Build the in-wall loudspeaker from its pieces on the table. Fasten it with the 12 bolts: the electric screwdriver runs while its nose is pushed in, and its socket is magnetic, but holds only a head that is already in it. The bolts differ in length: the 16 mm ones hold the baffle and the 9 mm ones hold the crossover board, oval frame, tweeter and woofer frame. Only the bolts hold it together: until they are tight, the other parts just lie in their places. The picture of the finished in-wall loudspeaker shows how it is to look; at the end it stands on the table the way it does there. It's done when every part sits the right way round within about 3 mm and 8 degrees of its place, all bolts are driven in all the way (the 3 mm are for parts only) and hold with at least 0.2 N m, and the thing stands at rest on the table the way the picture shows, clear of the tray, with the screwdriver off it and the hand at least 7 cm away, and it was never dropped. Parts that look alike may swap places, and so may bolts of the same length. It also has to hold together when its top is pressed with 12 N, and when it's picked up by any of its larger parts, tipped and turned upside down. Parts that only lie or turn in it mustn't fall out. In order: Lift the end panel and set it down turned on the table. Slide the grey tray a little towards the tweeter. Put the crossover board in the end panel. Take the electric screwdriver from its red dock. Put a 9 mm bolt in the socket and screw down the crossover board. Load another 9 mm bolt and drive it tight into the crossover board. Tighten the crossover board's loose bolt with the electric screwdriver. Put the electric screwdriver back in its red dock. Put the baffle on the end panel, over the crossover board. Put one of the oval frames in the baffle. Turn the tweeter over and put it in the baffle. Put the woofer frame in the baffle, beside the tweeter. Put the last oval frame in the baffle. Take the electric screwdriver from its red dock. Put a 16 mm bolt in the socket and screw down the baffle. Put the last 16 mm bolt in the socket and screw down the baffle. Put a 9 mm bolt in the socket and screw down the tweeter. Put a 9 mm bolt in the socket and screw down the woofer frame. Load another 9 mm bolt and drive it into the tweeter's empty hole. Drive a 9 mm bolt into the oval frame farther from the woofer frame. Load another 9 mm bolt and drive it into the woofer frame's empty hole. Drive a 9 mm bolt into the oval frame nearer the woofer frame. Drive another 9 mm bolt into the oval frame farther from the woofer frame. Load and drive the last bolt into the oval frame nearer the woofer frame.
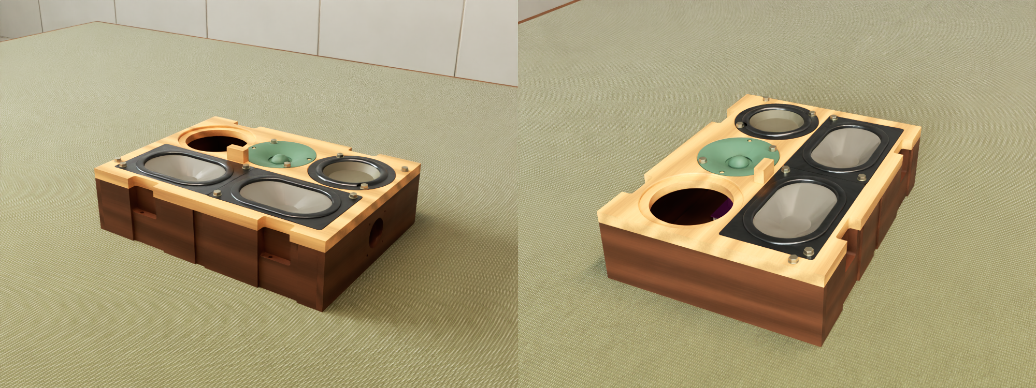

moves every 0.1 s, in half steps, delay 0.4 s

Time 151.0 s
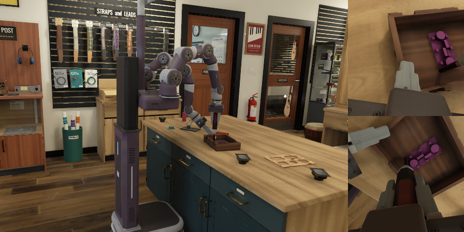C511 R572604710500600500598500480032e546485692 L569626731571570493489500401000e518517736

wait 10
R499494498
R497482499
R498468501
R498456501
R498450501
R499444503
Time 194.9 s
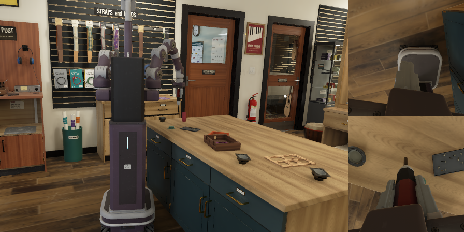C511 R510580860500600499586500449032e487470820 L369614864500600500600500498000e369496828

B527478557
B529476561
B528477559
B523481549
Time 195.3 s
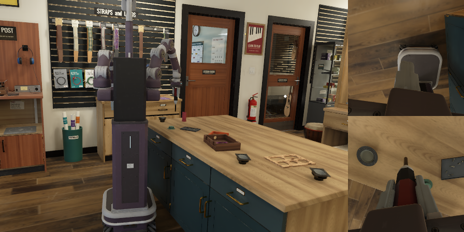C511 R504579868500600500589500455032e484469828 L364613864500600501600500504000e366496829

B515488533
B506495515
hold
hold
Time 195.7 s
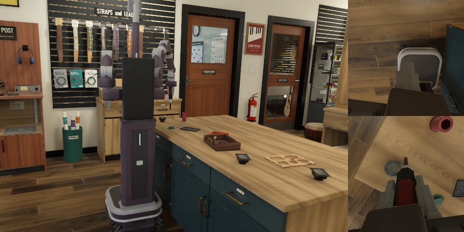C511 R493580894500600499595500469032e478470852 L355614868500600500598500519000e361496833

hold
hold
hold
hold
